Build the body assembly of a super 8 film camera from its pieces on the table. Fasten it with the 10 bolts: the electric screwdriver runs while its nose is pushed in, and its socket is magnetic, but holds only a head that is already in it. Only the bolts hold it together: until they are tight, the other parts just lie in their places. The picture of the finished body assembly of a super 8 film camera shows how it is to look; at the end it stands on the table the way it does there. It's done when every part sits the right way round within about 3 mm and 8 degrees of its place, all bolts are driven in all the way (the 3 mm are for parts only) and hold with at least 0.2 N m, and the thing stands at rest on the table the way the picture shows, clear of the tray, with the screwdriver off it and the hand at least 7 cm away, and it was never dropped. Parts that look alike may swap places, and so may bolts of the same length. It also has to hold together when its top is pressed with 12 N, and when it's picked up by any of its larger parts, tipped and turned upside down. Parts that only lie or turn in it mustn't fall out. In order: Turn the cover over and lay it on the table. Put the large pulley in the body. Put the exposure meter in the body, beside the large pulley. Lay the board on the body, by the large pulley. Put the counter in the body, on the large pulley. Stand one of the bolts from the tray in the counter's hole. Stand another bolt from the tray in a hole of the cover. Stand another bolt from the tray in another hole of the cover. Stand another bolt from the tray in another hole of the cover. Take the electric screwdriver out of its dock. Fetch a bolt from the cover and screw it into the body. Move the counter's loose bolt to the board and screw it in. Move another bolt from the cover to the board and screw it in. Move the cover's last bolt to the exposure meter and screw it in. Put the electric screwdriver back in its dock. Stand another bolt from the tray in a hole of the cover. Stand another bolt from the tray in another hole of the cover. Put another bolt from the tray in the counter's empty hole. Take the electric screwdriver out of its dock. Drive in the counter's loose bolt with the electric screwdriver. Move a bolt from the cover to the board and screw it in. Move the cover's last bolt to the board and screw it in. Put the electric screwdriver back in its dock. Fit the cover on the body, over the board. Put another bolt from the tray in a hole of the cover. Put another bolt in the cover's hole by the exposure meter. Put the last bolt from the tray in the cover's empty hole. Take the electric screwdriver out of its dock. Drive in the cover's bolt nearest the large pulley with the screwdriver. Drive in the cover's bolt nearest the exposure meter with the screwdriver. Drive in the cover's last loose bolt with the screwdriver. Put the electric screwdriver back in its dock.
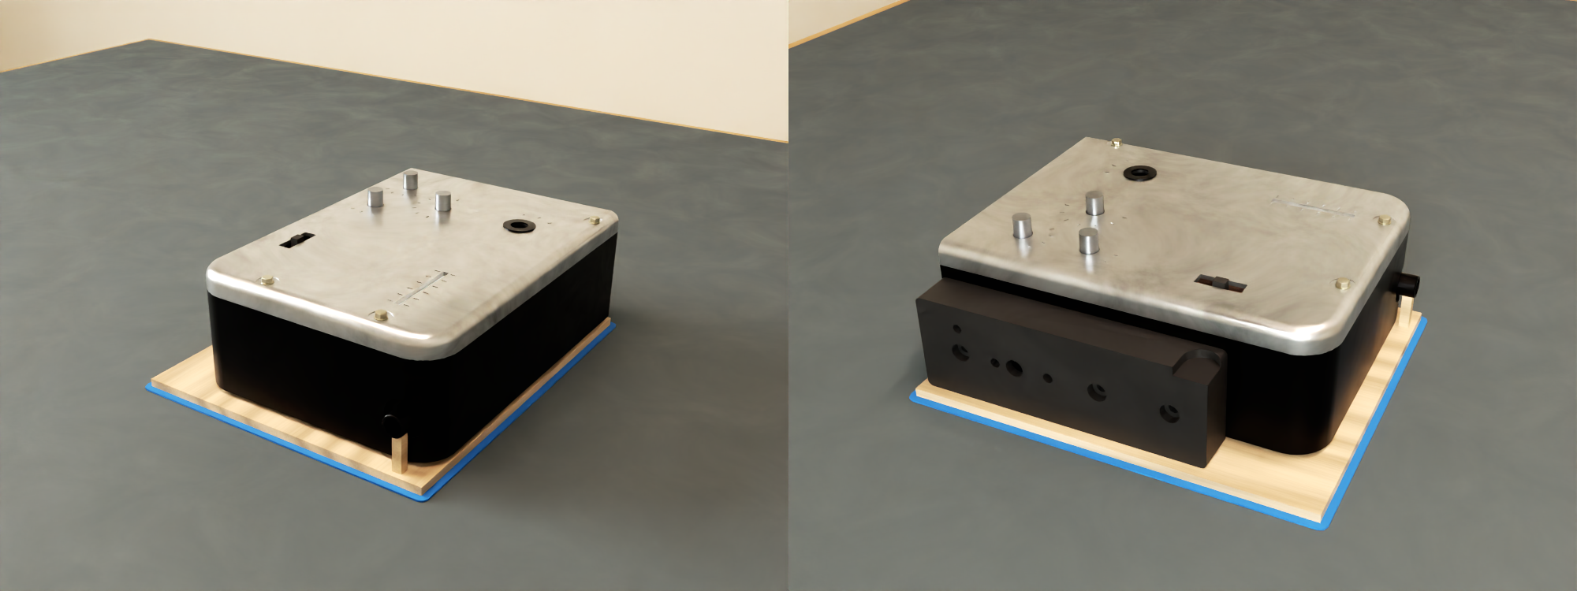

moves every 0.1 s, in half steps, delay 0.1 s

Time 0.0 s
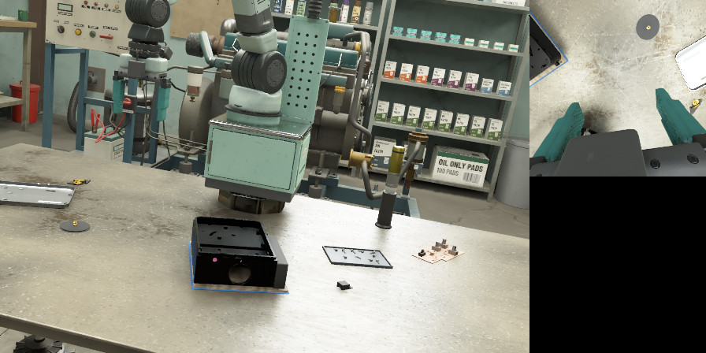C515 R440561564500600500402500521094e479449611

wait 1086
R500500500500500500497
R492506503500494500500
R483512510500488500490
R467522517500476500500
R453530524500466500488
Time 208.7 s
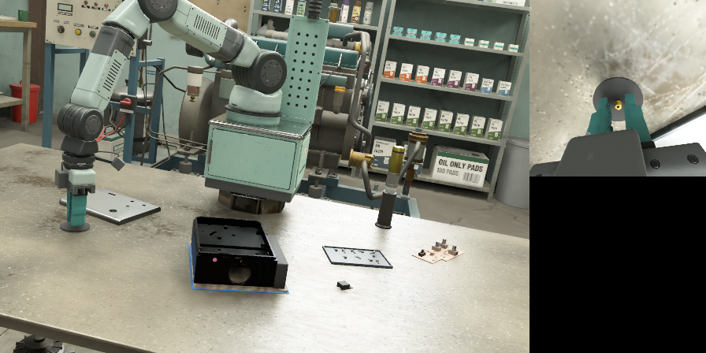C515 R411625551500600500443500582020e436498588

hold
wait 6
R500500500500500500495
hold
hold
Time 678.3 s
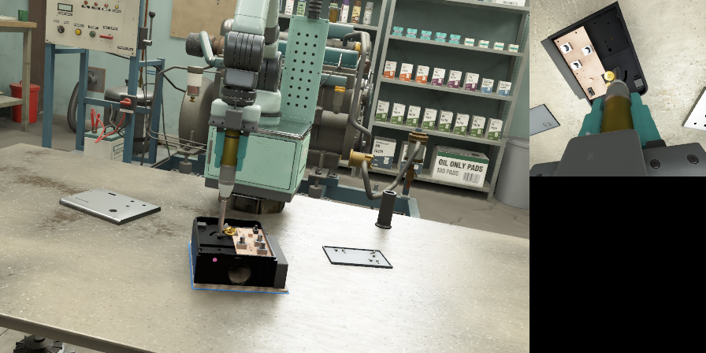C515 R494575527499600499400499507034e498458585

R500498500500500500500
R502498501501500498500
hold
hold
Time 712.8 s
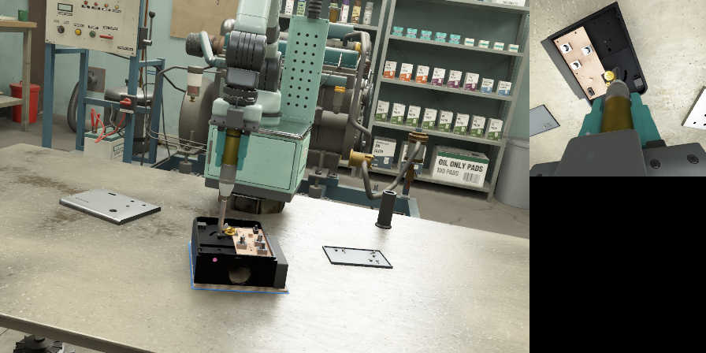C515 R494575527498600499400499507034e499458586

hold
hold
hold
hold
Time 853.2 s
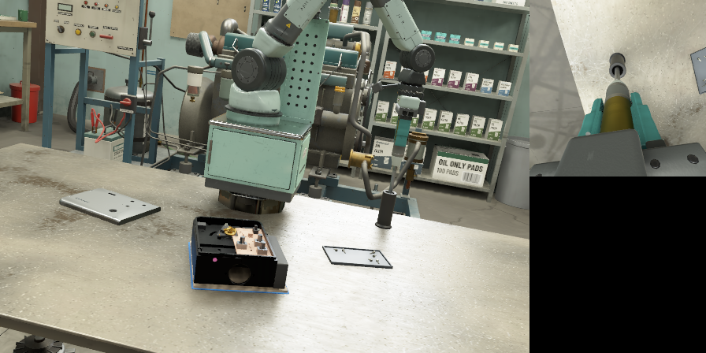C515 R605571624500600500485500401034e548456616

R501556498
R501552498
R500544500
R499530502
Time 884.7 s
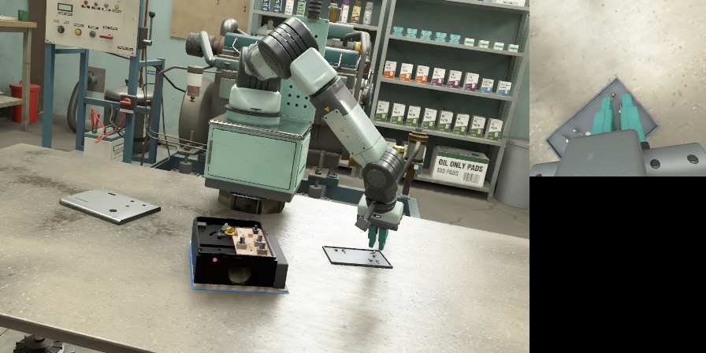C515 R587620563525585547589499455013e512517549

R502506496531518483500
R502506496526514485500
R502510496522512488500
R501508498517510490500
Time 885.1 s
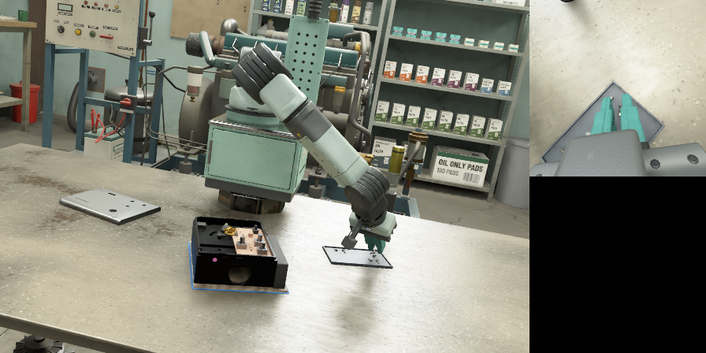C515 R588622562538572558584499446013e502532547

R500508500
R500506500503502497500
hold
R500502500
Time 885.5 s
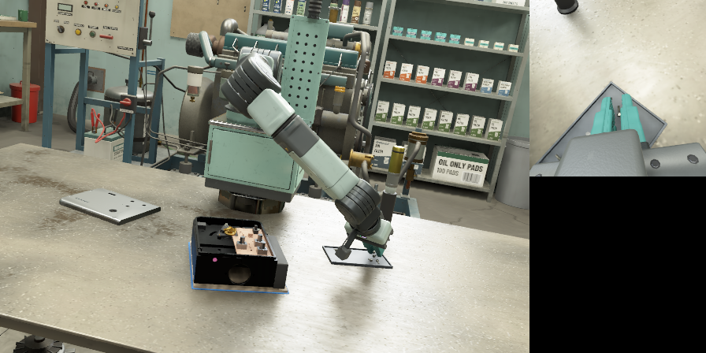C515 R588623562543567561582500443013e500536548

hold
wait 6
R500502500
R500504500
R500508500
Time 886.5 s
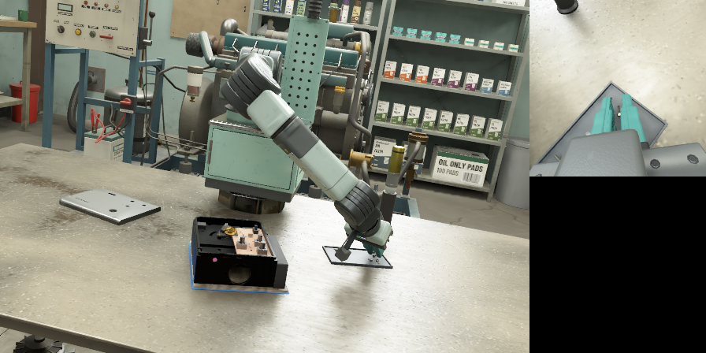C515 R588624562543567561582500443013e500536548

R500508500
R500506500
R500500500
hold
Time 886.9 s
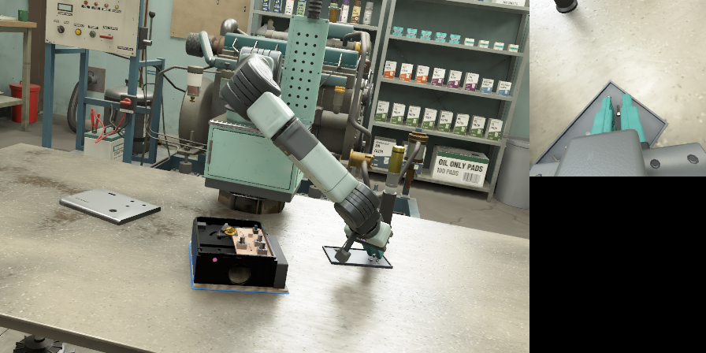C515 R588624562543567561582500443013e500537548

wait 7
R500500500500500500487
hold
hold
hold
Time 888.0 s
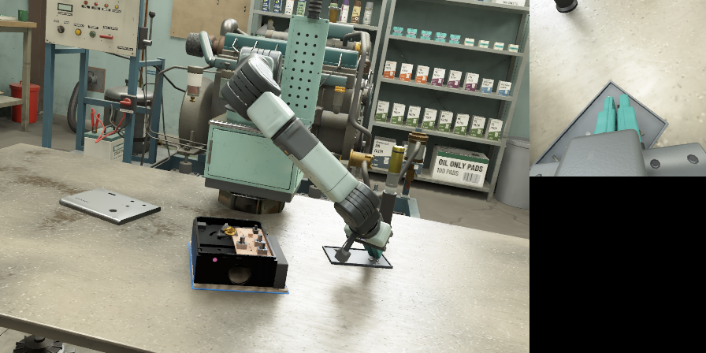C515 R588624562543567561582500443006e500537548

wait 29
R500498500
R500490500
R496480498501502503500
R492468494501506503500
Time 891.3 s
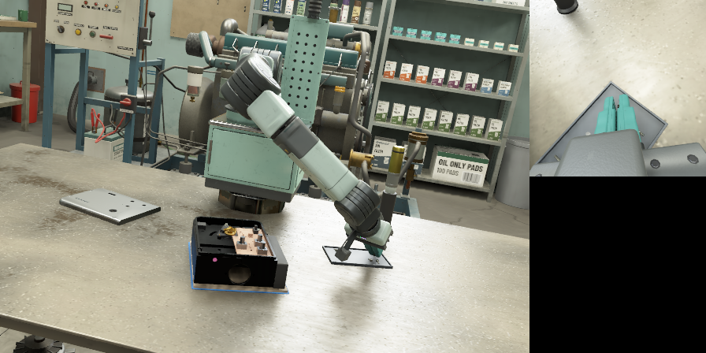C515 R587621562543567561581501442006e500535548

R483456484502514505500
R471448466505524509500
R455448453506534511500
R438452442507544514500
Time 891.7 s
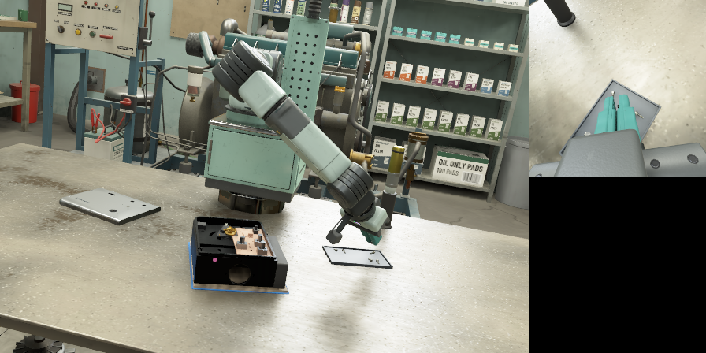C515 R581612556549568555570507429006e491524549

R427456437511550515500
R423458435513552516500
R420458438513554516500
R418460442511552515500
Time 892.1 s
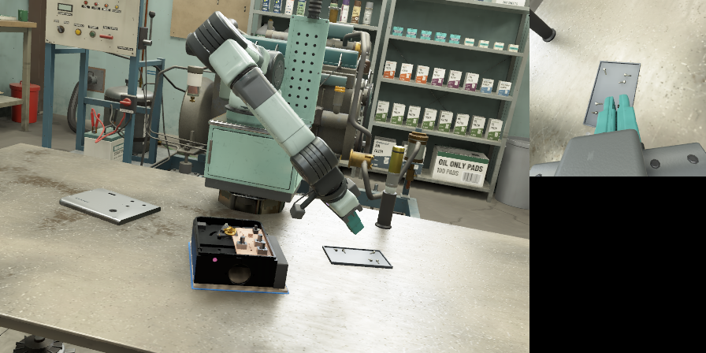C515 R563601540560571537532522408006e476511554

R415462445511552515500
R412464450513554516500
R408470455515554515500
R407478459516554513500
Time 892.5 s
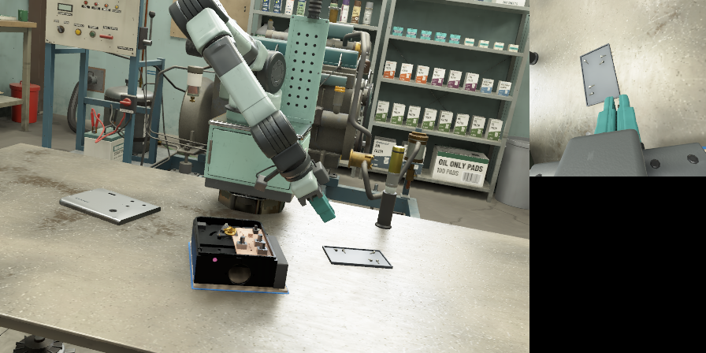C515 R543594530563575520490533406006e465499563

R401486463516554513500
R396494469517554511500
R388498473519556512500
R390500478519556512500
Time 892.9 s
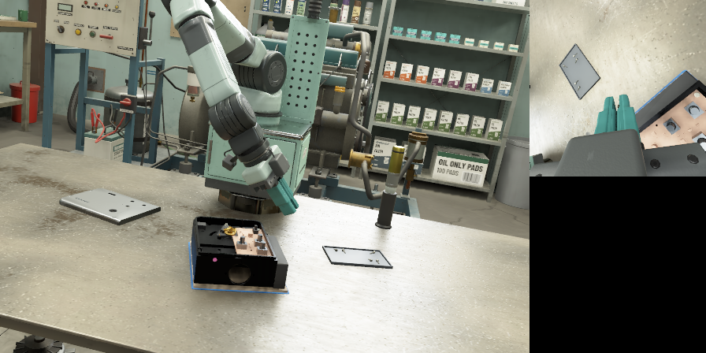C515 R520593523560580504450542424006e458491572

R390500484519558512500
R393500492518556510500
R390500498518556508500
R386502502521556507500
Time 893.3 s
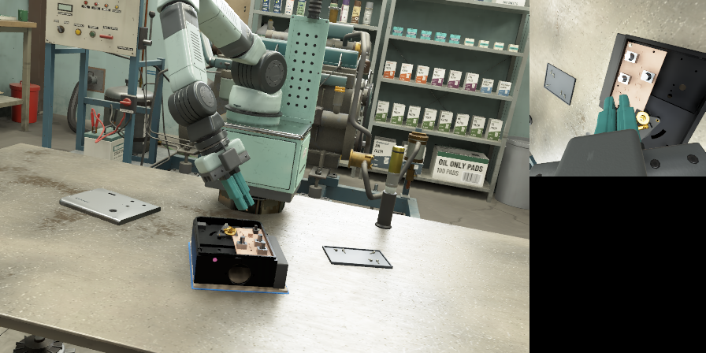C515 R500593521555583492424545453006e453484580

R387502507521556507500
R389502512519556506500
R391500517520556504500
R392500524521556502500
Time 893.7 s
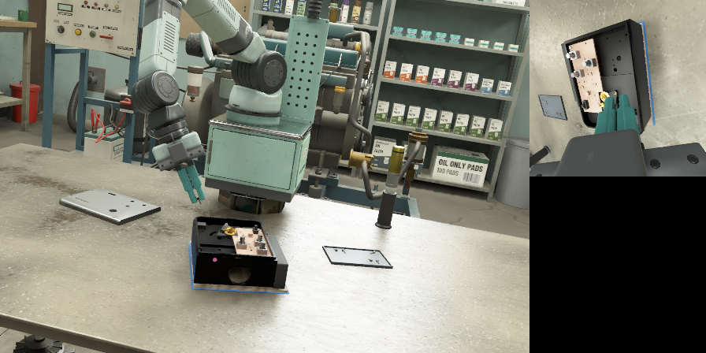C515 R475593524546587484411546496006e450480587

R396500530521556502500
R397500539521556502500
R400500543522554500500
R403502546522554498500
